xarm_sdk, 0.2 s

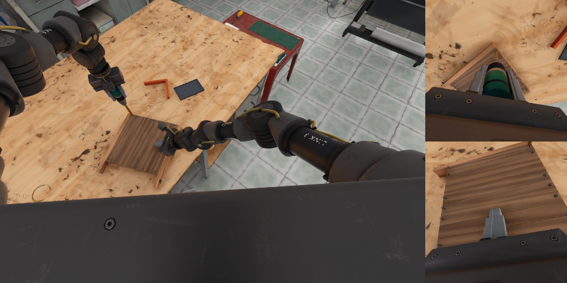R 475 218 47, 25 74 -63, 95 -32 0, 0. L 646 359 182, -1 0 -100, 35 -94 0, 35. Base. Camera 109 -5 792, 44 -3 -90, -6 -100 0
right.set_servo_cartesian([474.7, 218.2, 47.4, -179.9, -51.2, 71.4])
right.set_gripper_position(0)
left.set_servo_cartesian([646.0, 359.0, 181.8, 179.9, 0.4, 20.2])
left.set_gripper_position(272)
base.move(0.0, 0.0, 0.0)

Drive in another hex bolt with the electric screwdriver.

right.set_servo_cartesian([475.0, 216.9, 39.4, -179.7, -50.2, 71.3])
left.set_servo_cartesian([646.3, 360.1, 175.6, 180.1, 0.8, 20.1])
left.set_gripper_position(154)
